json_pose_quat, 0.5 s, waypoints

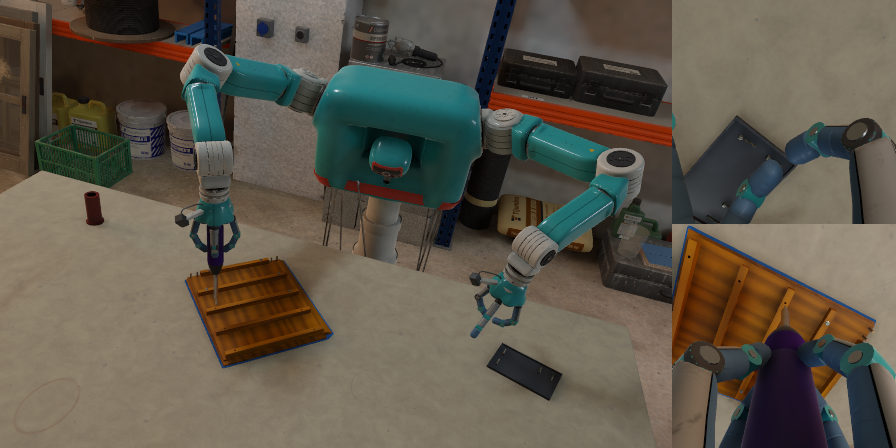R 546 -317 198, 0 2 -100, -94 -34 -1, 29, tips 0 -21 122, 21 0 122, 0 22 122, -21 0 122. L 459 305 102, 0 -18 -98, -45 -88 16, 8, tips 0 11 111, 96 0 109, 0 -11 111, -96 0 109. Base. Camera 1486 69 915, -84 -12 -53, -21 97 12
{"right": {"position": [0.546, -0.317, 0.198], "rotation": [0.007, -0.819, 0.573, 0.005], "gripper": 0.029, "thumb": [0.000, -0.021, 0.122], "index": [0.021, 0.000, 0.122], "middle": [0.000, 0.022, 0.122], "ring": [-0.021, 0.000, 0.122]}, "left": {"position": [0.459, 0.305, 0.102], "rotation": [0.087, 0.970, -0.228, 0.019], "gripper": 0.008, "thumb": [0.000, 0.011, 0.111], "index": [0.096, 0.000, 0.109], "middle": [0.000, -0.011, 0.111], "ring": [-0.096, 0.000, 0.109]}, "base": [0.000, 0.000, 0.000]}

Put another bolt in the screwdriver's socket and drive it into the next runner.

{"right": {"position": [0.546, -0.318, 0.198], "gripper": 0.014, "thumb": [0.001, 0.002, 0.109], "index": [-0.014, 0.000, 0.097], "middle": [0.007, -0.011, 0.100], "ring": [0.008, 0.001, 0.104]}, "left": {"position": [0.480, 0.352, 0.042], "rotation": [0.055, 0.982, -0.180, -0.012], "gripper": 0.009, "thumb": [0.000, 0.012, 0.112], "ring": [-0.096, 0.000, 0.108]}}
